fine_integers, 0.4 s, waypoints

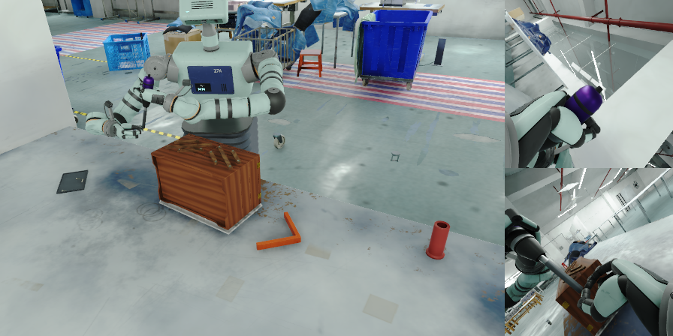R 489 -170 211, -28 96 -7, 96 27 -5, 0, tips 16 33 90, 17 45 90, 6 38 53. L 454 -165 372, -68 -68 28, -73 66 -17, 0, tips 11 -38 96, 17 -27 98, 5 -37 69. Base. Camera 1683 390 750, -86 -13 -49, -13 99 -4
48900,-17044,21142,-10761,-13551,-9327,0,1614,3314,8979,1717,4502,9042,570,3759,5285,45417,-16467,37190,4007,-12694,8189,0,1105,-3775,9617,1694,-2697,9782,481,-3673,6858,0,0,0

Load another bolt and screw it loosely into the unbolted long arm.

48846,-16996,21125,-10762,-13555,-9323,555,1461,2702,9017,1604,5125,9111,571,3668,6134,45417,-16467,37390,3995,-12734,8179,0,2496,-5182,9022,2094,-897,8382,506,-3628,6199,-4,-60,2
